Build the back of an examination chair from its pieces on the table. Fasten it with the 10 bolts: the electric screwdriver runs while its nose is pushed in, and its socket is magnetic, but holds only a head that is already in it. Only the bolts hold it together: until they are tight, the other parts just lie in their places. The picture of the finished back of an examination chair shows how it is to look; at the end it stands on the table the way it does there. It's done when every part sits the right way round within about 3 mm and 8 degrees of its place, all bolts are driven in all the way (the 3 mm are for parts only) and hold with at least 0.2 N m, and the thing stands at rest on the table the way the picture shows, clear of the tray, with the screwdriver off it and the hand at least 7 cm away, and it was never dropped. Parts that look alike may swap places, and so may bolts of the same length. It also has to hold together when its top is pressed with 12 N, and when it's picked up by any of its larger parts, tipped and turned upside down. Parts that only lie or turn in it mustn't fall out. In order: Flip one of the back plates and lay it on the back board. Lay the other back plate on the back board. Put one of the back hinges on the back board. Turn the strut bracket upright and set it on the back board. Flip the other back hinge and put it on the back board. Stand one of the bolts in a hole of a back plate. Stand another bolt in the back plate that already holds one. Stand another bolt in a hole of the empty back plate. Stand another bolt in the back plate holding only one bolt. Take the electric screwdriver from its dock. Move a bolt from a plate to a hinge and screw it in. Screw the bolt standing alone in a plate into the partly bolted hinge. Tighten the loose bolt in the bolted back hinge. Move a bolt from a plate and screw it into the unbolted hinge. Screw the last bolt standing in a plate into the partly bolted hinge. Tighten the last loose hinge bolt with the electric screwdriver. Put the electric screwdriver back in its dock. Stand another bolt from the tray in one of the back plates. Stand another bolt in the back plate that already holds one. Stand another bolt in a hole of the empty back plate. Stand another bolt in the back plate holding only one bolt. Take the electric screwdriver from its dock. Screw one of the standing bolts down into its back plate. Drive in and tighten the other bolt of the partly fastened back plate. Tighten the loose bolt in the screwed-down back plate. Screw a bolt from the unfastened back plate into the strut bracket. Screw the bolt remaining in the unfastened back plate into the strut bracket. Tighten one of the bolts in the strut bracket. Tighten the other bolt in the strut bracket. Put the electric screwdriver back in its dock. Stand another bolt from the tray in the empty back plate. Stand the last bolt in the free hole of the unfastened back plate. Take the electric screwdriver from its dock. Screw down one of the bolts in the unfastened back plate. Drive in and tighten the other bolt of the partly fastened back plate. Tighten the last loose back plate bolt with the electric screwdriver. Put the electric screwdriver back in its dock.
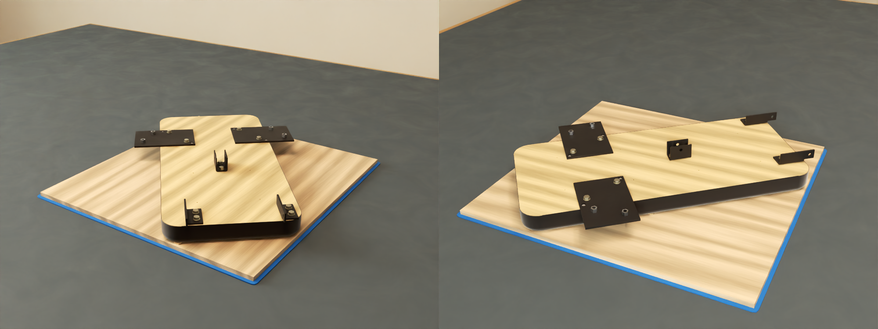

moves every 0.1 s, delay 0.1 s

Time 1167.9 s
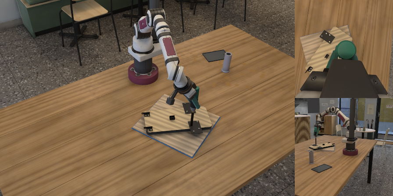C541 R551720495540588527559498419030

R501499499
R501499500
R500499501
hold
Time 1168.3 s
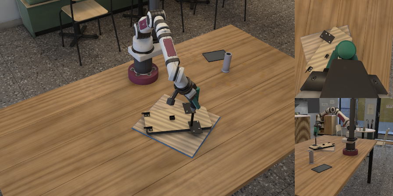C541 R551720495539588528559499419030

hold
hold
hold
hold
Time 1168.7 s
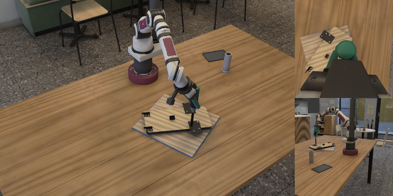C541 R551720495540588527559498419030

hold
hold
hold
R500498499
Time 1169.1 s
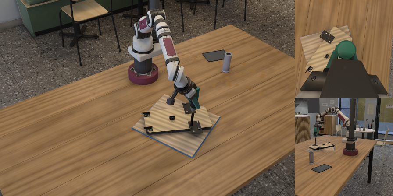C541 R551720495540588527559499419030

hold
hold
R501501499
R500501499
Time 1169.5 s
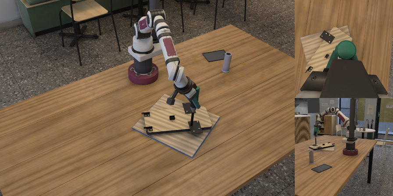C541 R551720495540588527559499419030

R499500499
R498500500
R499500501
R500499502
